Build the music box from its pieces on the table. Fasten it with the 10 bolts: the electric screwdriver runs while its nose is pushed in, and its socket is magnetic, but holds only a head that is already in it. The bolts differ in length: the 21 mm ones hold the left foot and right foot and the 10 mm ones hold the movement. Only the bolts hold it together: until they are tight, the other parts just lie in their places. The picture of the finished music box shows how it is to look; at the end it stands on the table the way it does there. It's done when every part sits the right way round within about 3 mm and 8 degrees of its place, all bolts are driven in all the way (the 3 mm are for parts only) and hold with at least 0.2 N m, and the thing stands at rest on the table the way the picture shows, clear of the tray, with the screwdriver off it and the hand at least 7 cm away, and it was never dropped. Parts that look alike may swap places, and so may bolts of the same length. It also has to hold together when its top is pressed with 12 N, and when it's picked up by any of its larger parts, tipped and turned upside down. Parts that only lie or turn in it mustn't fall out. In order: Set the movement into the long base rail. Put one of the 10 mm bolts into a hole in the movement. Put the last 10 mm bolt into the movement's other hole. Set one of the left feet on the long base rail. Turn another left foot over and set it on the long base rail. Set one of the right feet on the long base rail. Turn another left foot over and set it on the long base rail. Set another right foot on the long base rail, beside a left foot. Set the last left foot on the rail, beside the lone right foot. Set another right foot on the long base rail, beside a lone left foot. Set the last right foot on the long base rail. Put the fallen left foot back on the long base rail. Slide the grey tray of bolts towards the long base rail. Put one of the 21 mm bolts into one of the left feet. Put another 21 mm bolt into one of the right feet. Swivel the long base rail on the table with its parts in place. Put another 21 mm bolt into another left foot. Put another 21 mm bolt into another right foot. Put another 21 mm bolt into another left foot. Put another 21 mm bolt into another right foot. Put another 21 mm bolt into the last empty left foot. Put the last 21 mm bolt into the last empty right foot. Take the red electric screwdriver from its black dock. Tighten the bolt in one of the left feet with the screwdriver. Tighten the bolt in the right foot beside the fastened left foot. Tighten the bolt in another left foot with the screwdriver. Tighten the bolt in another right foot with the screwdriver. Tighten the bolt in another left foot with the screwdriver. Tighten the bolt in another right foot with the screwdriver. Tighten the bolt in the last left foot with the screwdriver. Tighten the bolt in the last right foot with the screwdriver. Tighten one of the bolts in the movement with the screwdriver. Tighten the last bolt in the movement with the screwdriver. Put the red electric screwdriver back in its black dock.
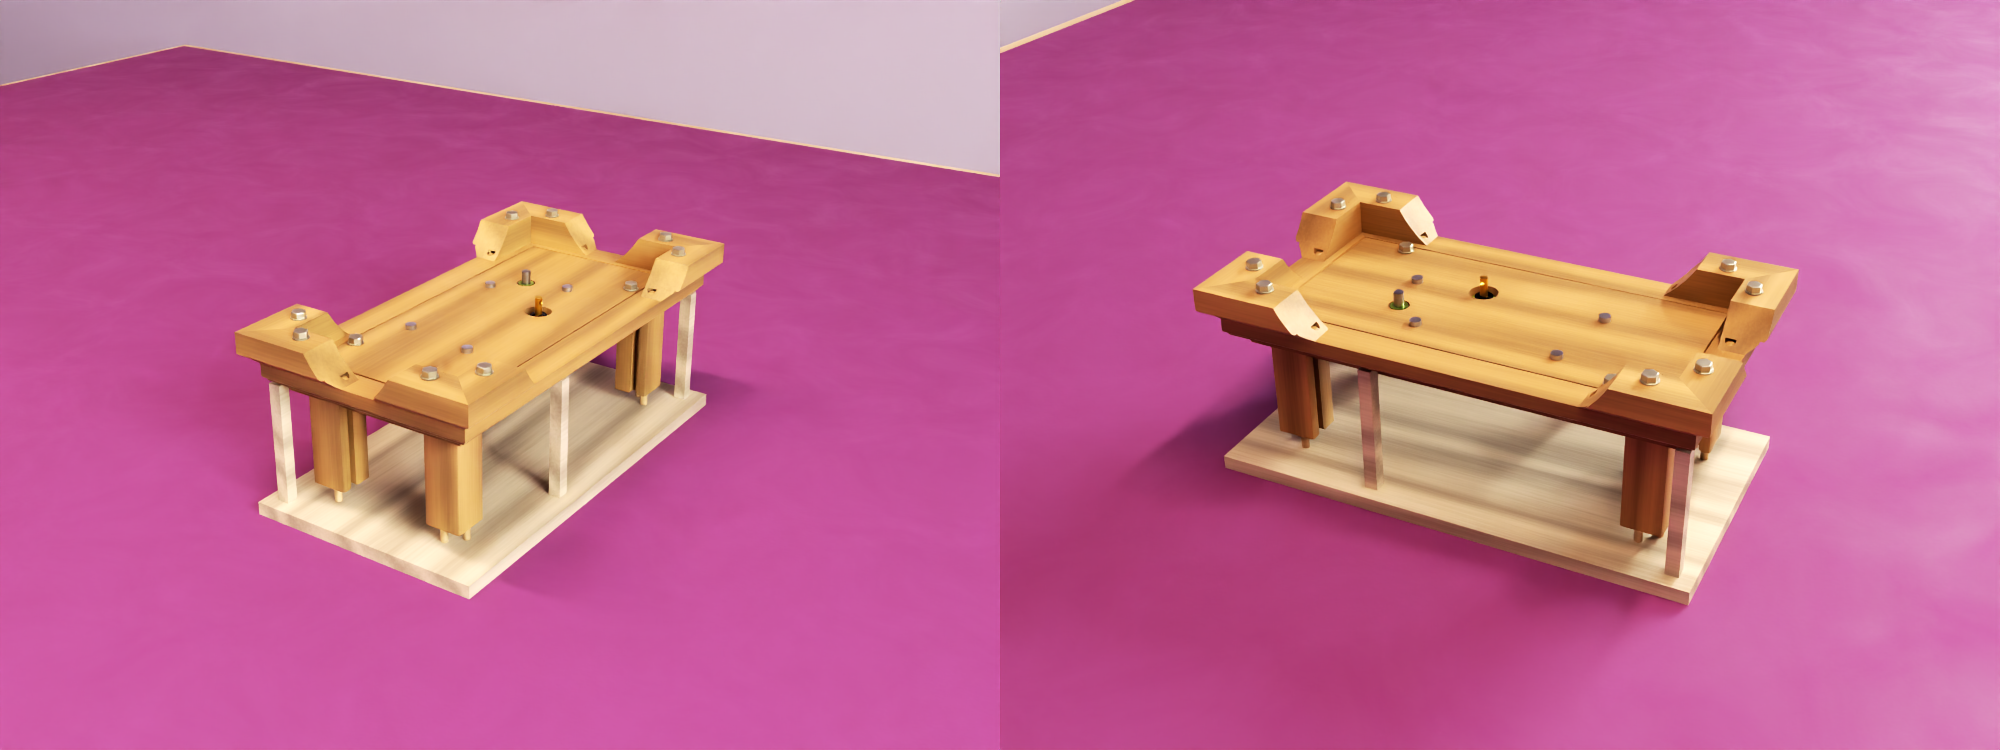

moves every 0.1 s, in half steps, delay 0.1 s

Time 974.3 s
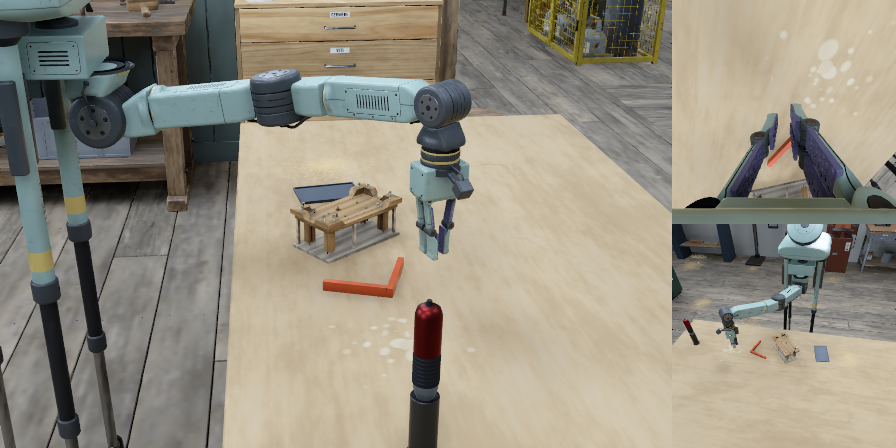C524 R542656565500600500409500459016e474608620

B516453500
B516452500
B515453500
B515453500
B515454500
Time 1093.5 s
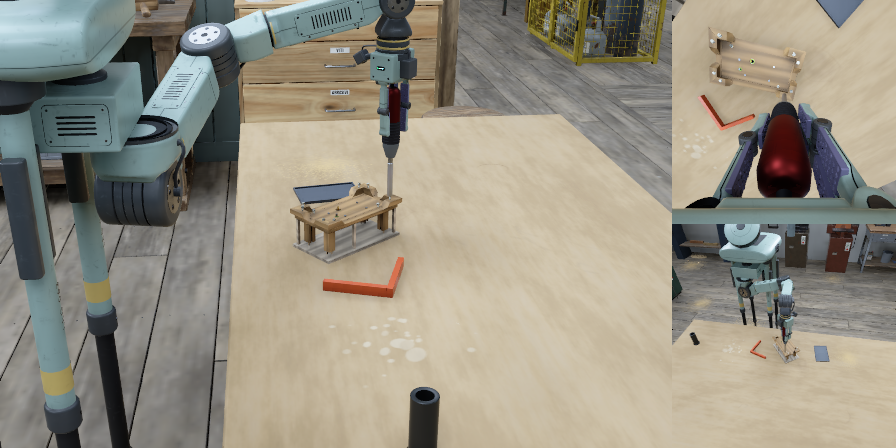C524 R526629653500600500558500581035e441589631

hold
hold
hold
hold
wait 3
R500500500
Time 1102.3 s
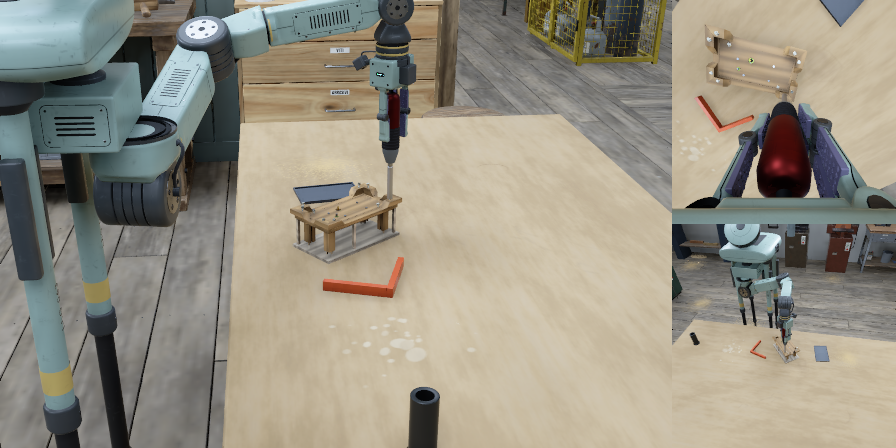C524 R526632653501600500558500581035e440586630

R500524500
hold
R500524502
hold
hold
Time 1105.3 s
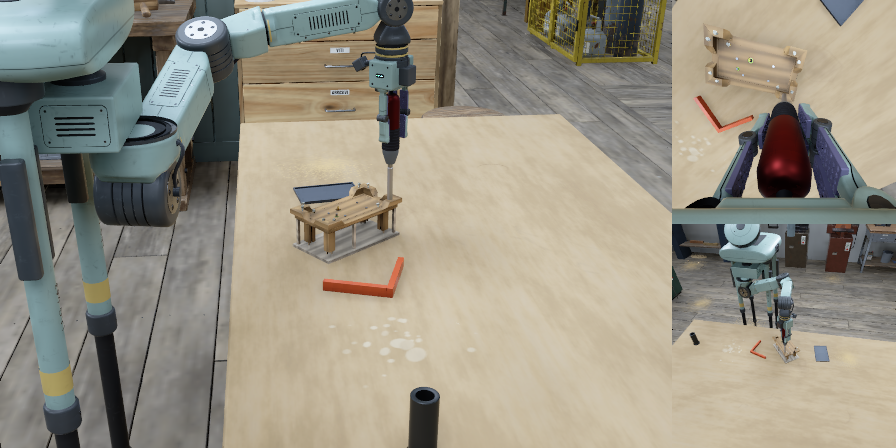C524 R525632653501600500558499581035e439587630

hold
hold
hold
hold
hold
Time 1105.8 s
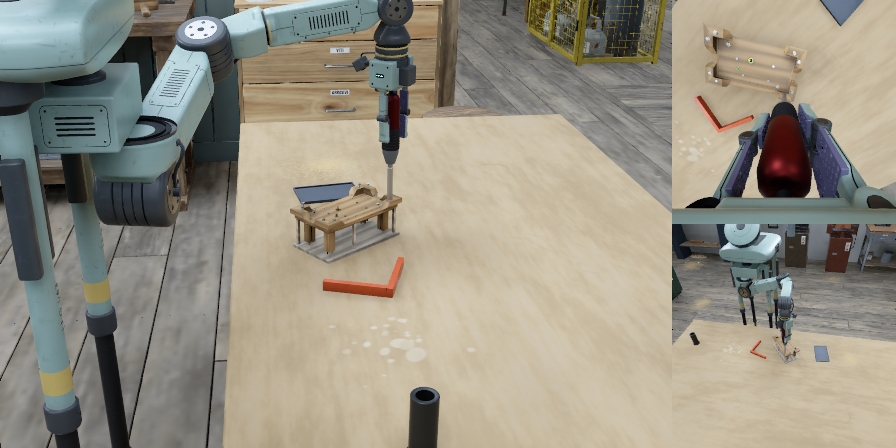C524 R525632653501600500558499581035e439587630

hold
R500518502
R500512502
R497504503496500501500
R492498508492500498500
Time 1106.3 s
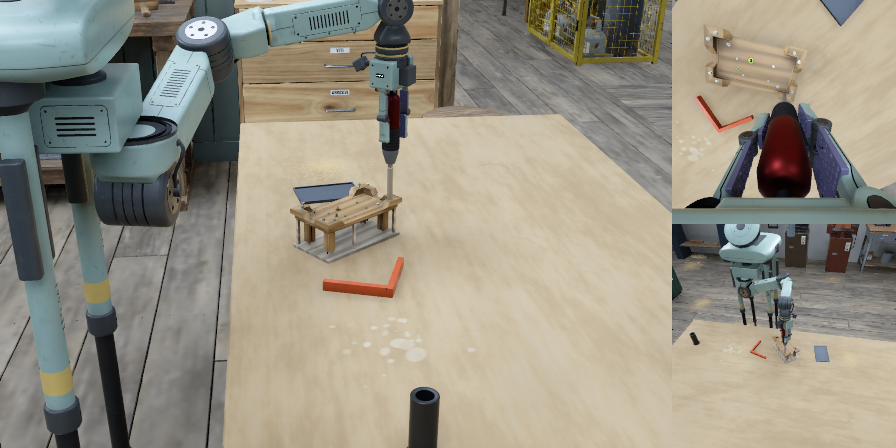C524 R526632653501600500558500581035e439587630

R488500515487500493500
R484504523484500492500
R483506525482500491500
R483506525482500489500
R482508524482500489500
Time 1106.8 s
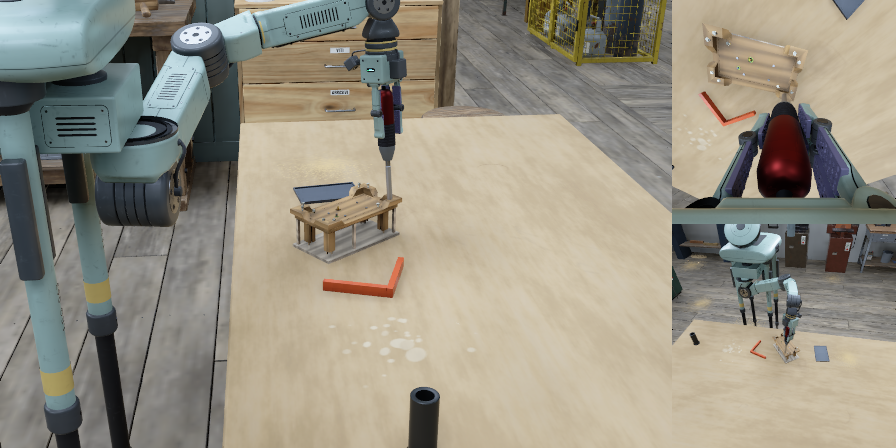C524 R522632658509599487558505581035e435591633

R482510524482500489500
R481510526482500489500
R482512524482500489500
R484510521484500492500
R489508518487500495500
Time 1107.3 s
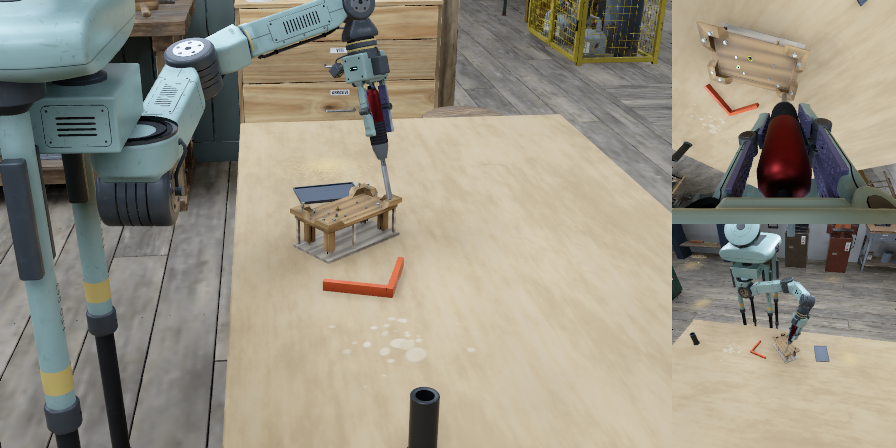C524 R518634664521593470559512580035e431599636

R493504513492502498500
hold
R498496501
R498494501501500502500
R497488503
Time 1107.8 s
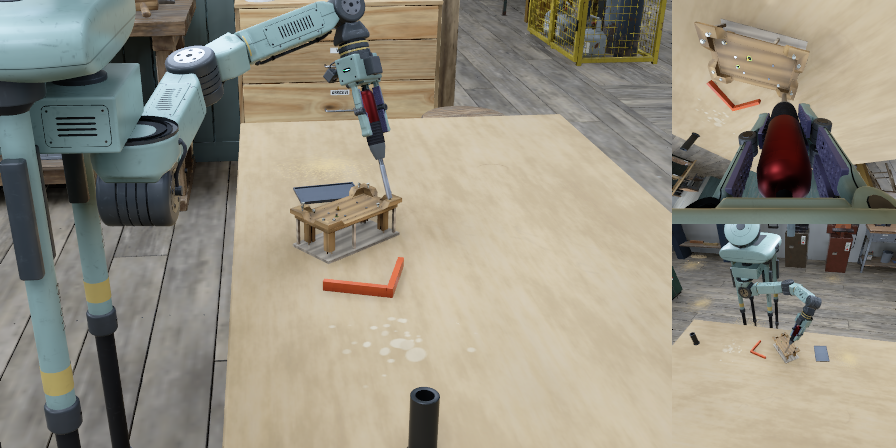C524 R517634667523591465560515579035e432600636

R499480504
R507470496509500504500
R517464484521500514500
R525468475529500518500
R530476472530500520500
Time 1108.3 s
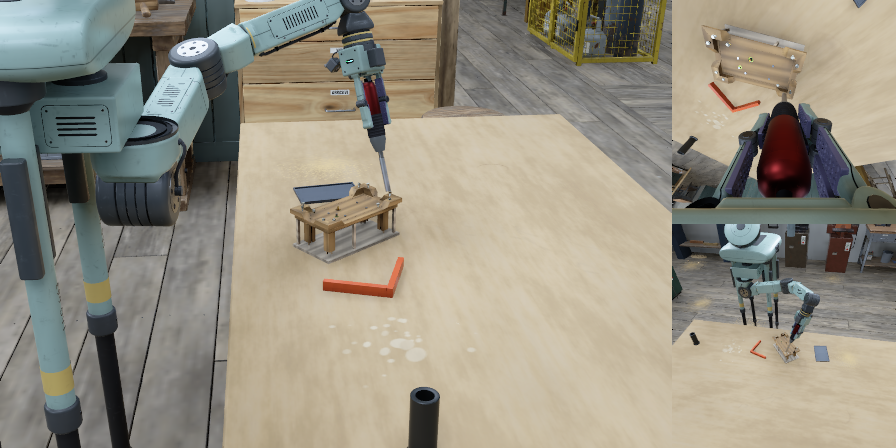C524 R519628665516595475559511580035e436592633

R530486472530500520500
R530490470530500520500
R522498477523500514500
R514508487513500507500
R505512497
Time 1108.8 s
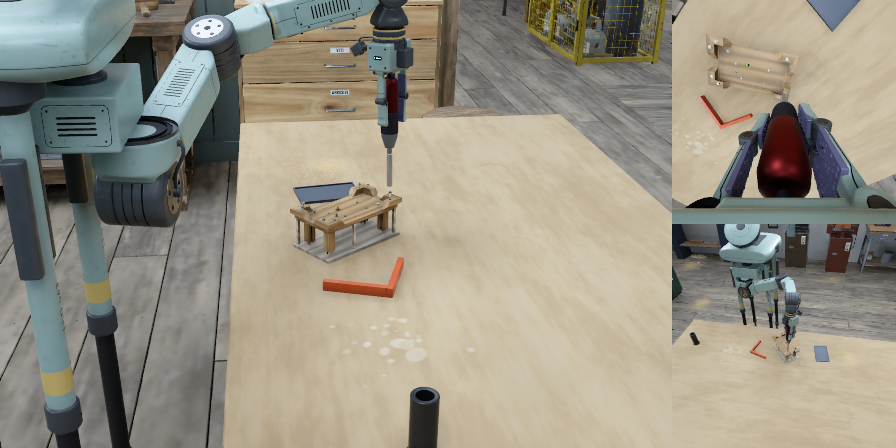C524 R526626658501600499558500581035e443585629

hold
hold
R498496500
hold
hold
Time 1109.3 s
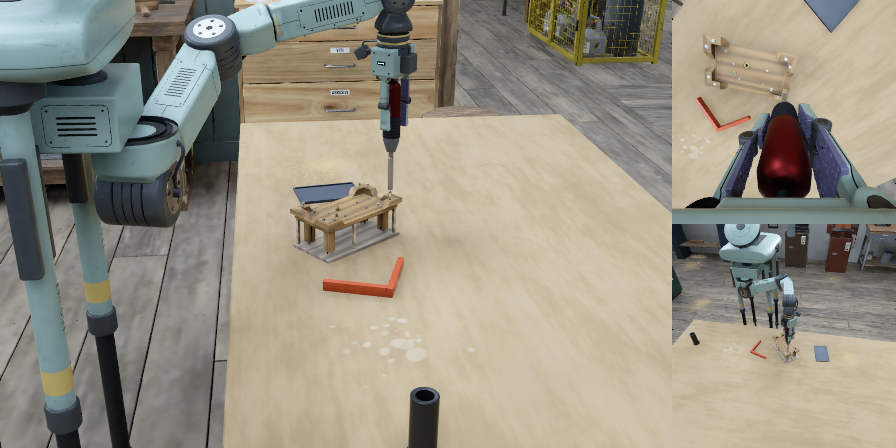C524 R526628658500600500558500581035e443585629

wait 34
R500498500
R500502500
R500504500
R500504500
R500504500
R500504500
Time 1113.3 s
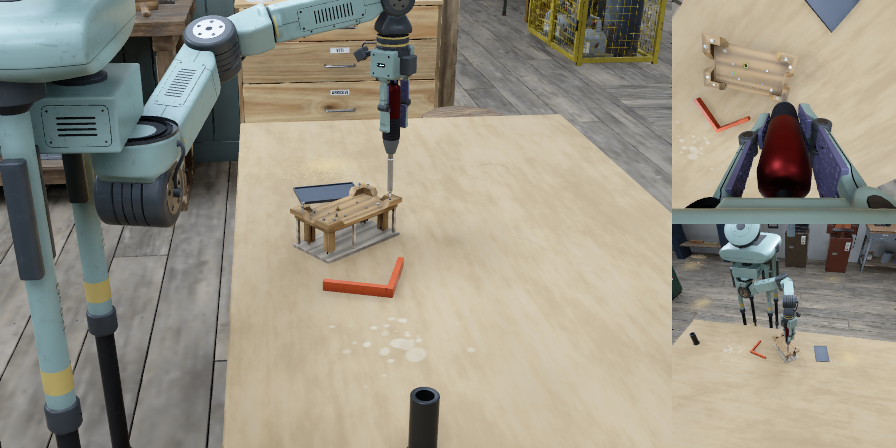C524 R526629658500600499558500581035e442586629

hold
hold
R500498500
hold
hold
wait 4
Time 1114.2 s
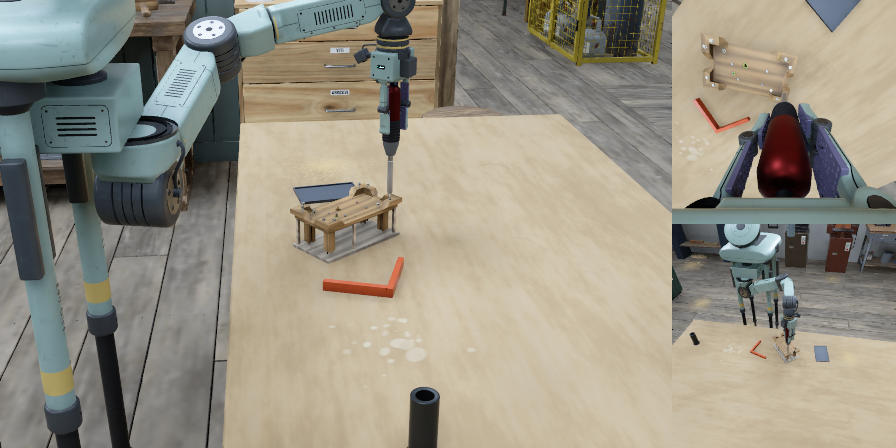C524 R526630658500600499558500581035e442586629

R498502500
R498506500
R500508500
R500508500
R500508500
hold
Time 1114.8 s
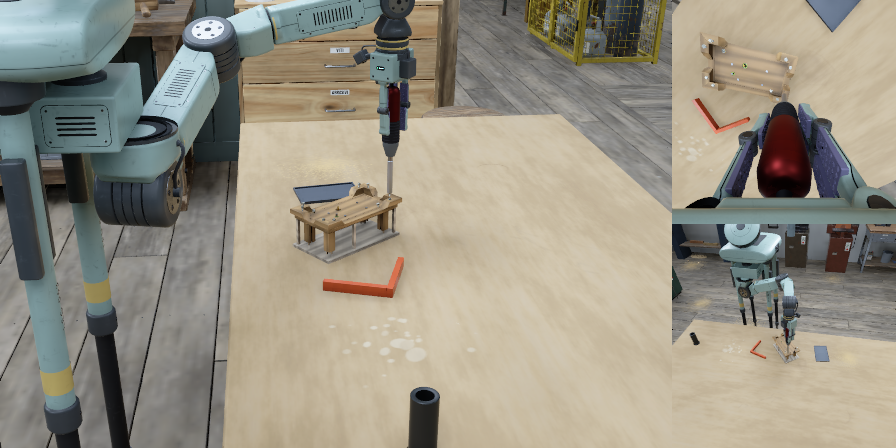C524 R526630658501600500558500581035e442586629

hold
hold
hold
hold
R500508500
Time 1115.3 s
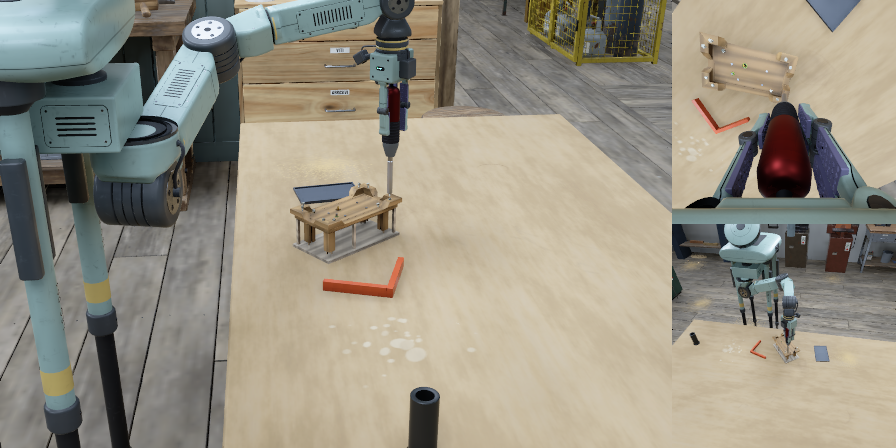C524 R526630658501600500558500581035e442586629

hold
hold
R500506502
hold
hold
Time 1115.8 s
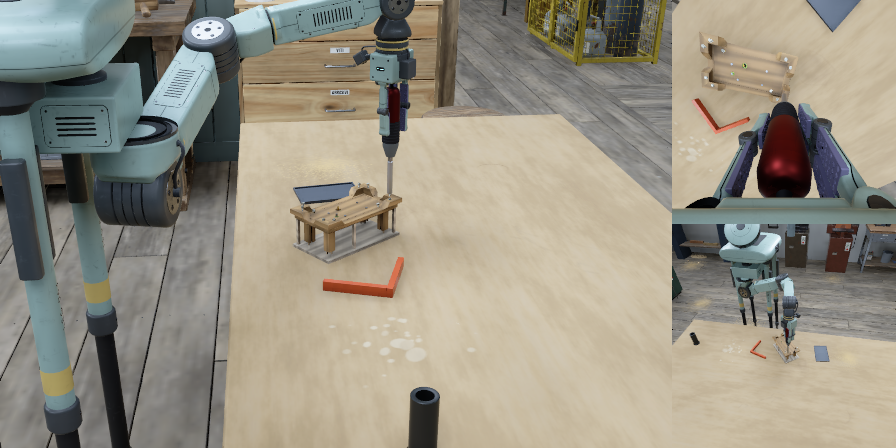C524 R526630658501600499558500581035e442587629

hold
hold
hold
hold
Re499490496
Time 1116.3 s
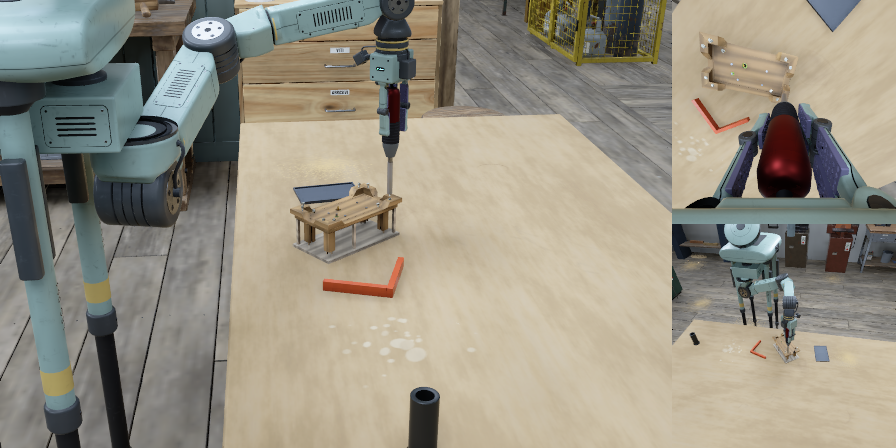C524 R526631658501600499558500581035e442587629

hold
R500506500
hold
hold
hold
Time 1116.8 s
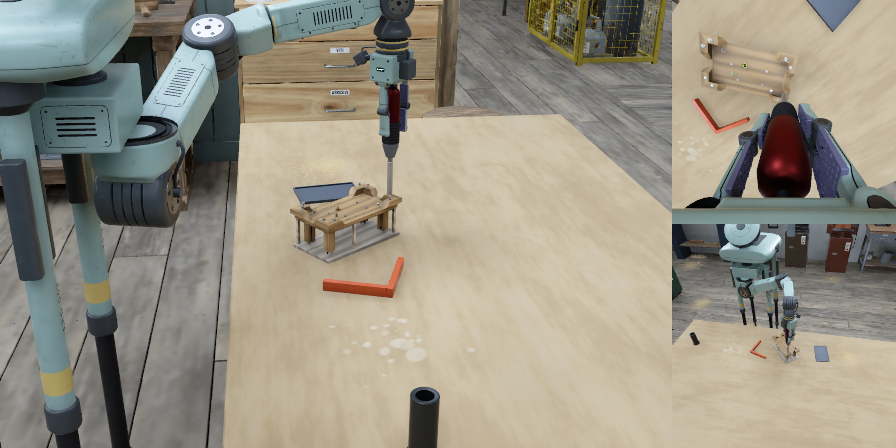C524 R526631658501600500558500581035e442585629

hold
hold
hold
hold
hold
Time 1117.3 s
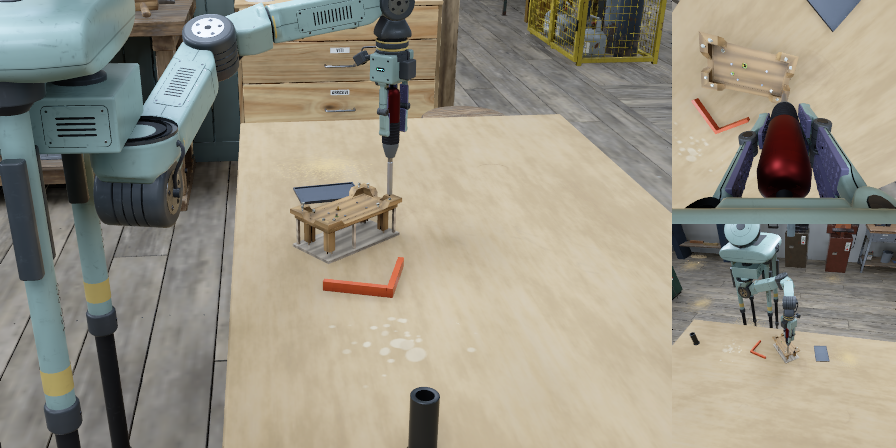C524 R526631658501600500558500581035e442585629

hold
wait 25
R500508500
R500514500
R500520500
R500522500
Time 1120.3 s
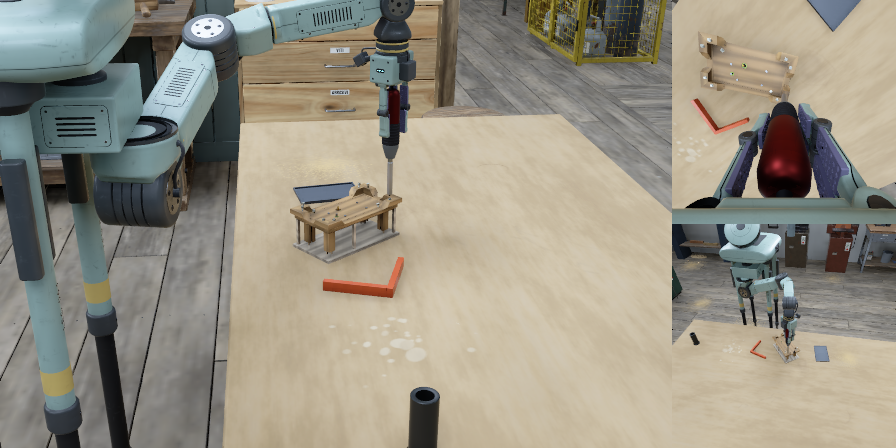C524 R526631658501600500558500581035e442585629

R500524500
R500526500
hold
hold
hold
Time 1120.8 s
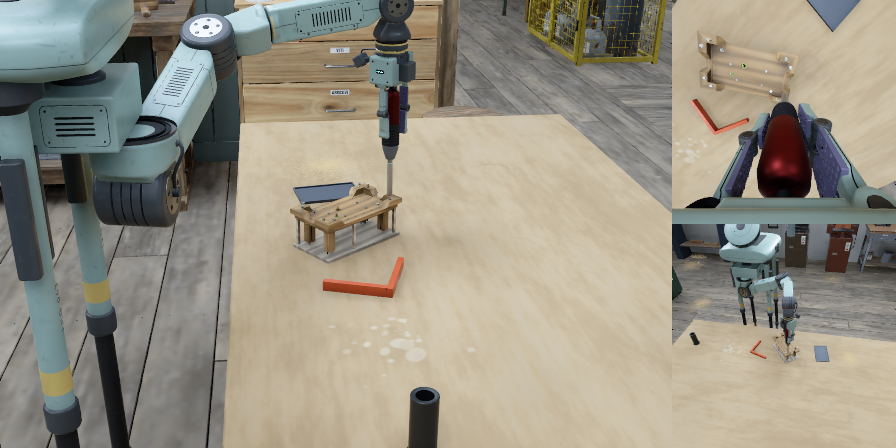C524 R526632658501600501558499581035e441585629

R500526502
hold
hold
R501526502
hold
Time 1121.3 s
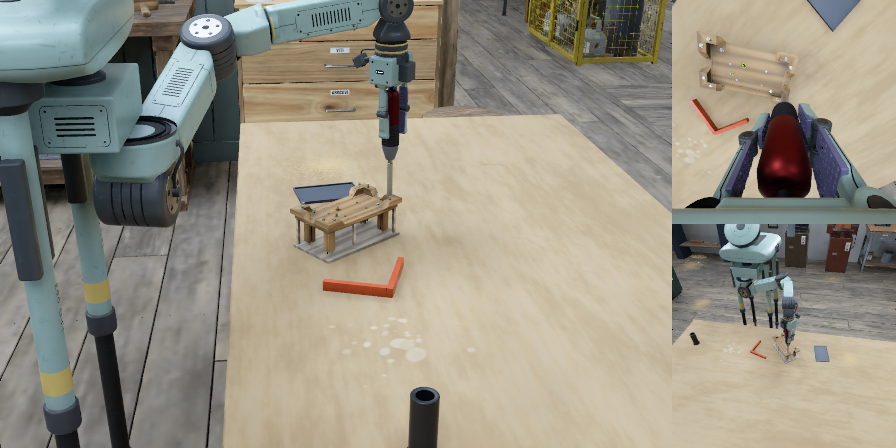C524 R526632658501600500558499581035e441586629

hold
hold
hold
hold
hold
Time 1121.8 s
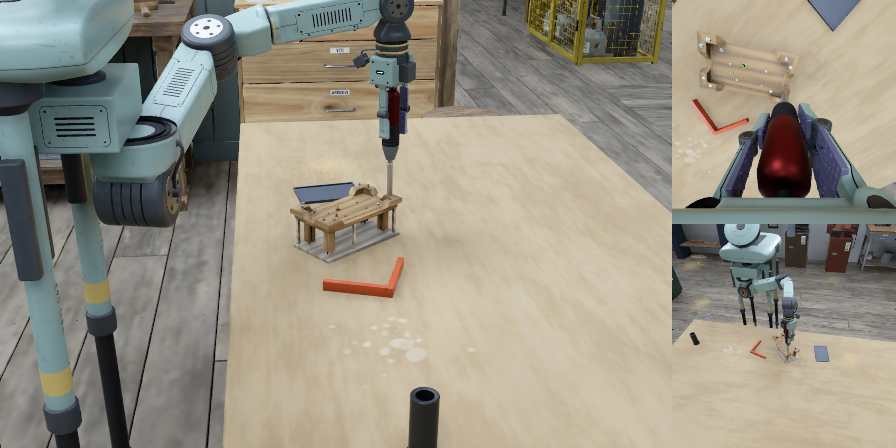C524 R526632658501600500558499581035e441586629

hold
hold
R500524500
hold
hold
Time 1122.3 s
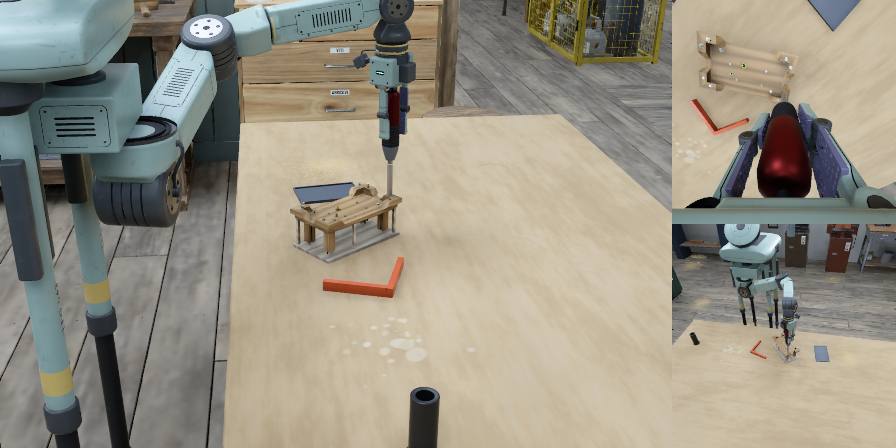C524 R526632658501600501558499581035e441586629

R501524502
hold
hold
R500524502
hold
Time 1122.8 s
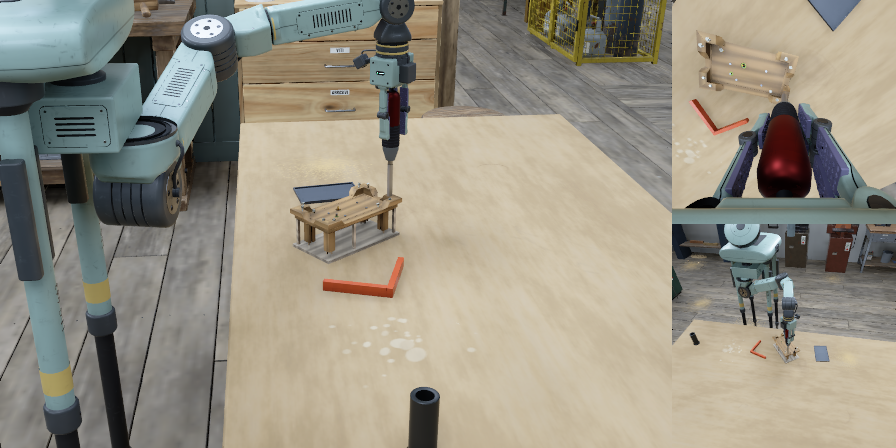C524 R526632658501600500558499582035e441586629

R500524502
hold
hold
hold
hold
hold
hold
R500526502
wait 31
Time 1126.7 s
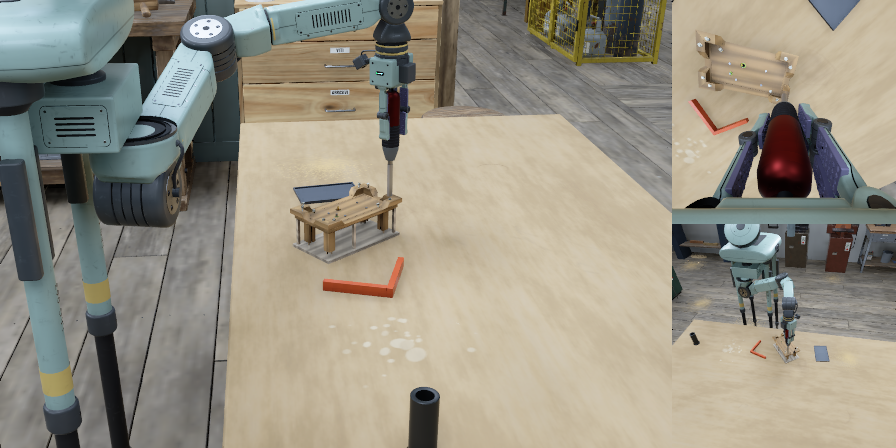C524 R526632658501600500558499581035e441586629

hold
hold
hold
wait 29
R500524502
R500518502
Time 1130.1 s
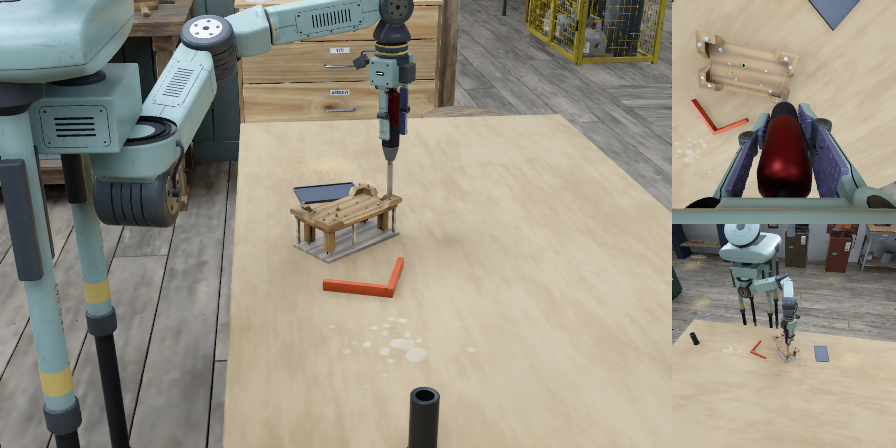C524 R526632658501600500558499581035e441586629

R500512502
R497504505496500499500
R491500510493500496500
R483500516488500491500
R479504519485500488500
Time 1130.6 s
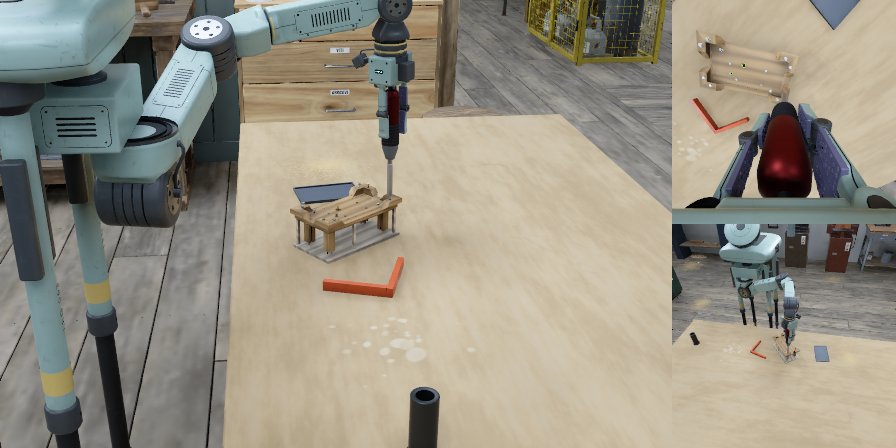C524 R525632659503600497558501581035e439587630

R476508521483500487500
R476510523483500487500
R476510523483500487500
R476510523485500488500
R476512523485500488500
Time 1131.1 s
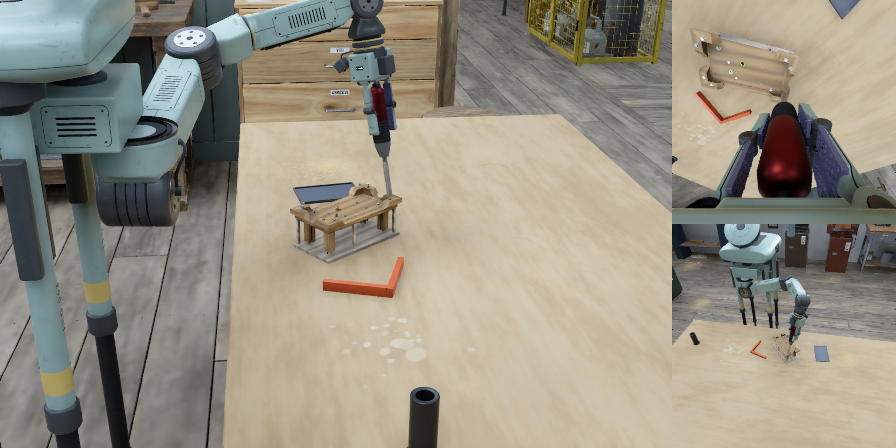C524 R520632665518597482558505581035e431593634

R478514523484500490500
R481514520486500490500
R483510516489502493500
hold
R497502503
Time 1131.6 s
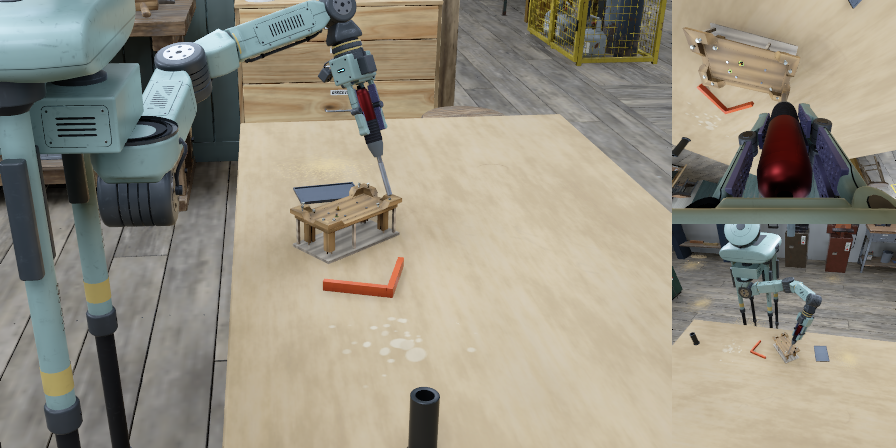C524 R515635670529590469559509580035e427600636

R498498500
R497496503
R495490505
R494480507505500505500
R497464503514500512500
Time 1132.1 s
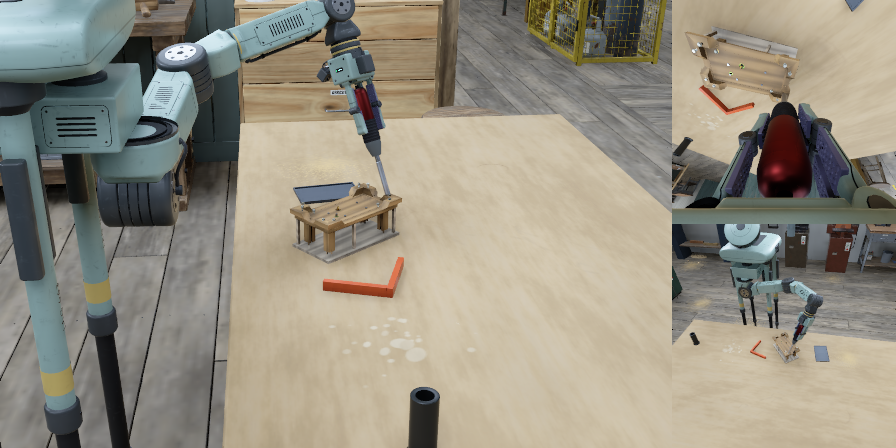C524 R514634671527591470559509580035e429598636

R498458501520500519500
R502464499525500523500
R505476497527500523500
R505484495529500526500
R503492495525500523500e521480489
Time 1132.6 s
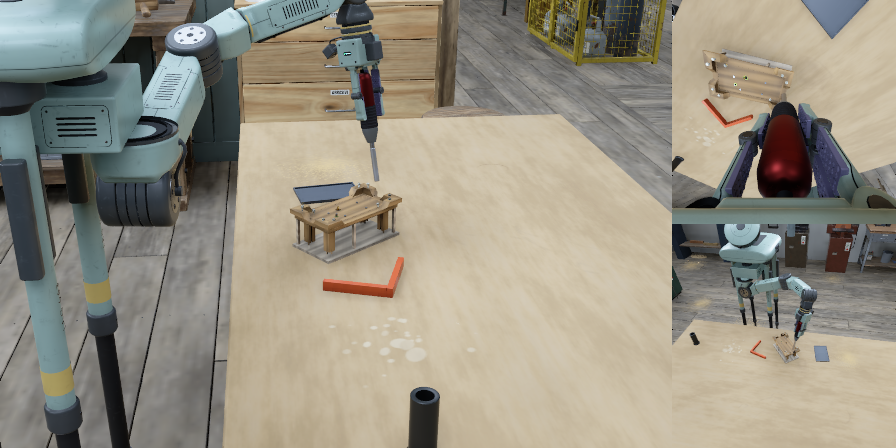C524 R515626671510599489558503581035e435587631

R503506495517500515500
R500516498507500506500e500512506
hold
R500500500500500500500
hold
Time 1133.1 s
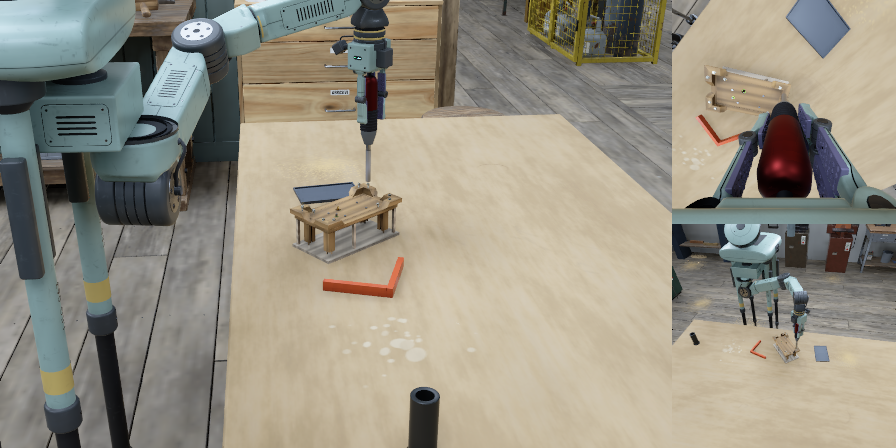C524 R515628670500600499558500581035e437587631

hold
hold
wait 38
R498498500
R498502500
R498504500
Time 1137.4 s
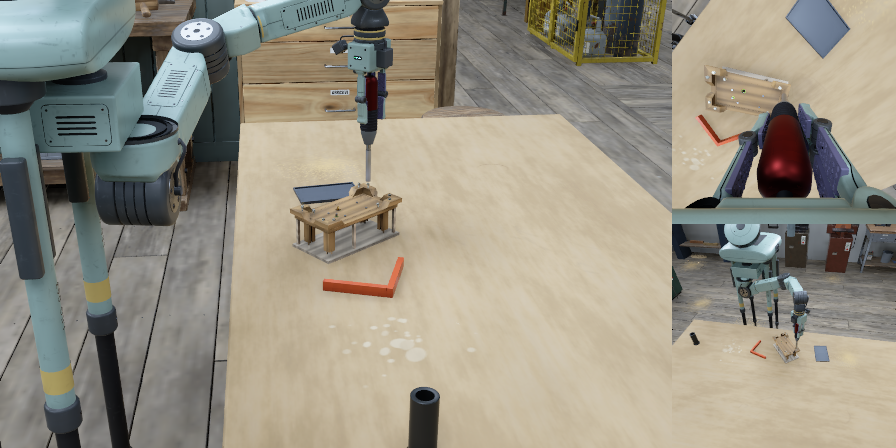C524 R515628670500600500558500581035e436587631

R498504500
R499504498
R500504500
R500506500
hold
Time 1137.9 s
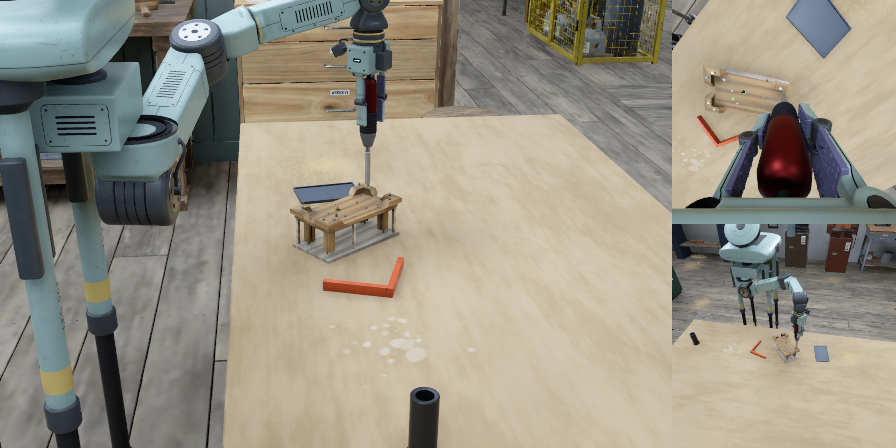C524 R515629670501600500558500581035e436588631

R500504500
hold
hold
hold
hold
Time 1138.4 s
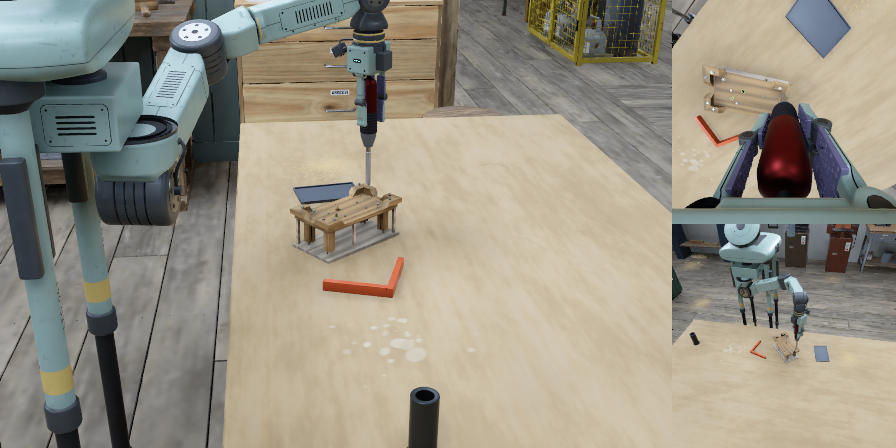C524 R515629670501600500558500581035e436588631

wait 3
R500506500
R500508500
hold
hold
R498506501
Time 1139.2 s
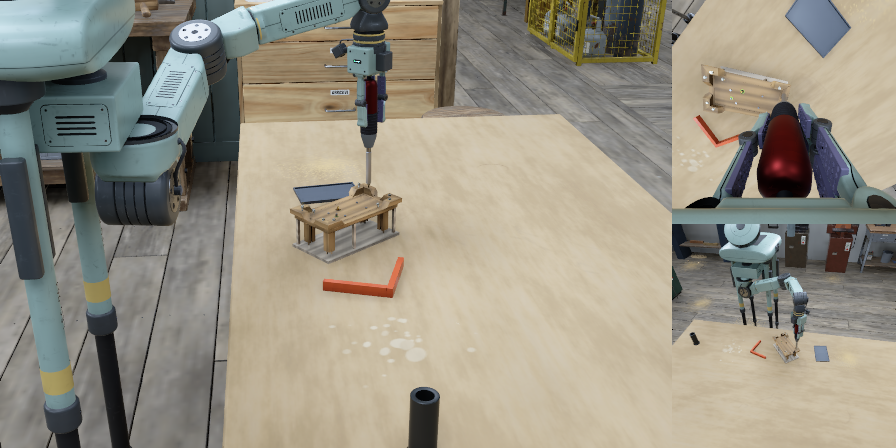C524 R515630670501600500558500581035e436588632

hold
R498506500
hold
R500506500
hold
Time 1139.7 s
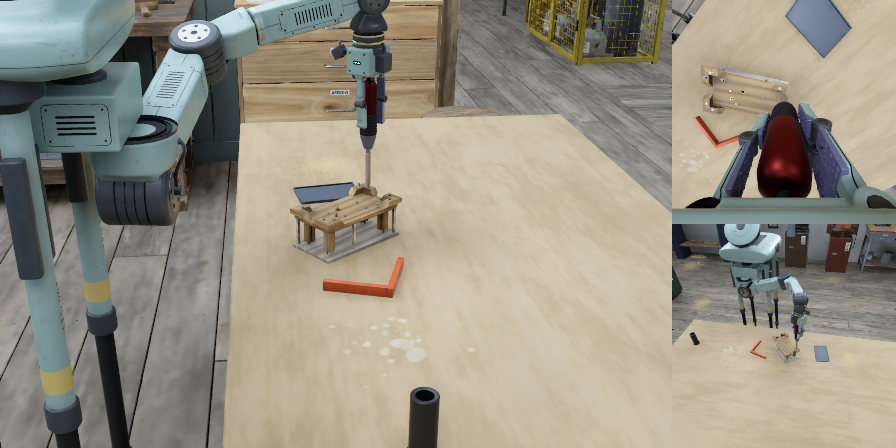C524 R515630670501600500558500581035e435588632

hold
R500506500
hold
hold
R500506502
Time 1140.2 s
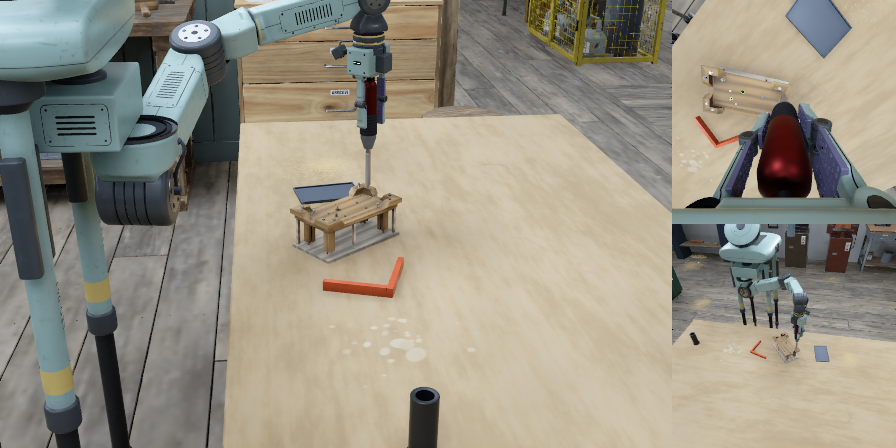C524 R515630670501600500558500581035e435588632

hold
hold
R500506500
hold
hold
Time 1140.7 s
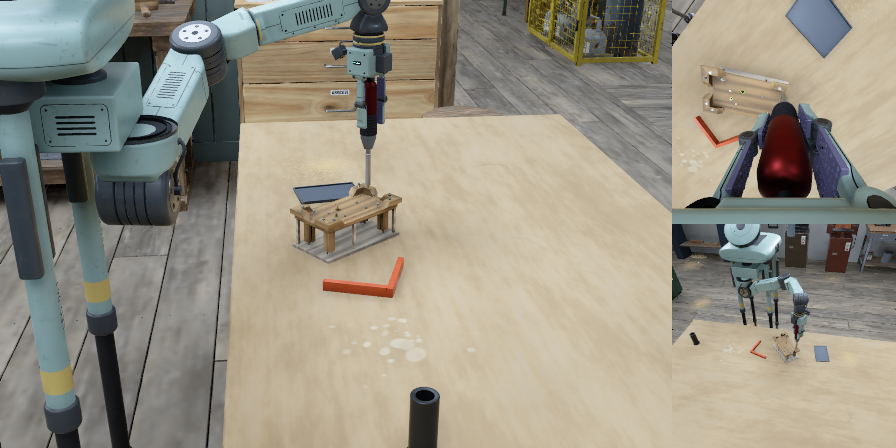C524 R515630670501600500558500581035e436589632

Re499490496
hold
hold
hold
hold
